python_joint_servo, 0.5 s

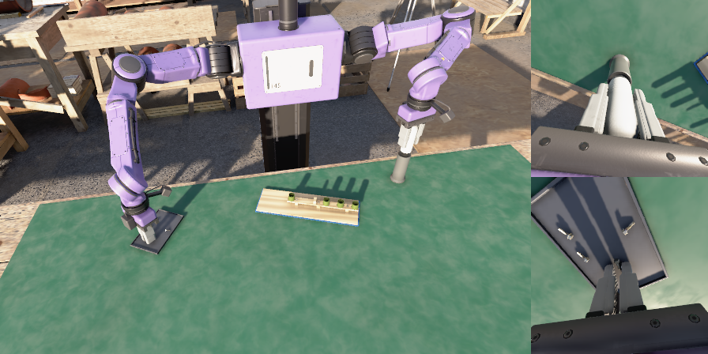R joints 119 61 30 80 -54 -67 72, 526 -504 16, 6 -6 -100, 71 70 0, 9. L joints 143 75 41 126 -46 -103 -88, 403 305 158, 0 0 -100, 26 -97 0, 32. Torso joints 671. Base. Camera 1143 -173 779, -73 4 -68, 11 99 -7
right.servo_j([2.084, 1.069, 0.524, 1.399, -0.946, -1.177, 1.252])
right.gripper.move(0.009)
left.servo_j([2.494, 1.301, 0.713, 2.194, -0.811, -1.790, -1.535])
left.gripper.move(0.032)
torso.move(0.671)
base.move(0.000, 0.000, 0.000)

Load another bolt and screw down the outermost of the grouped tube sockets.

right.servo_j([2.080, 1.067, 0.524, 1.397, -0.946, -1.174, 1.250])
right.gripper.move(0.000)
left.servo_j([2.493, 1.299, 0.713, 2.193, -0.811, -1.789, -1.536])
left.gripper.move(0.000)
